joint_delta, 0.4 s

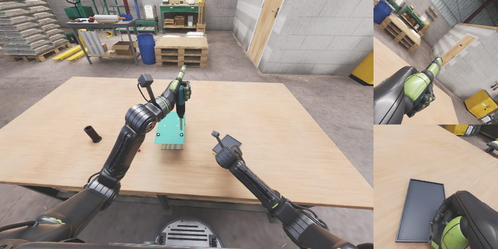R joints 17 25 -42 110 -11 -98 109, 464 -192 758, 30 16 -94, 46 -89 0, 0, tips 18 38 106, 20 51 107, 6 43 73, -10 41 65, -21 40 58. L joints 32 14 -28 125 19 -56 102, 506 -22 1124, 30 -95 -7, -95 -30 -1, 0, tips 65 -96 79, 22 -34 68, 5 -33 70, -11 -31 70, -29 -46 78. Torso joints 400. Base. Head 2 47. Camera 102 2 1369, 68 2 -73, 3 -100 0

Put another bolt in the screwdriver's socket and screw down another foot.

R499500499498500502501500t500504498i500497497m500500496r500500496l500500497 L504501499501502494499500t500500500i500497494m500496493r500497495l500500498 B500500500 E500500
